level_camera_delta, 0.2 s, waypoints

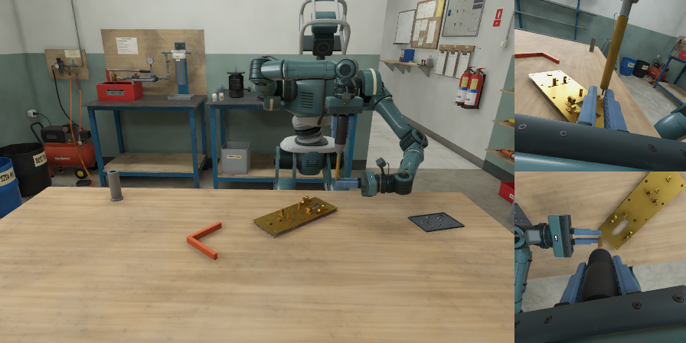R 279 297 1099, 0 100 1, -100 0 -5, 37. L 288 471 1096, -98 7 20, 20 0 98, 12. Base. Camera 1347, 0 37 93, 100 0 0

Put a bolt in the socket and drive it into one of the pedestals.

R500499500500500500490 L500500501500500500505 B500500500
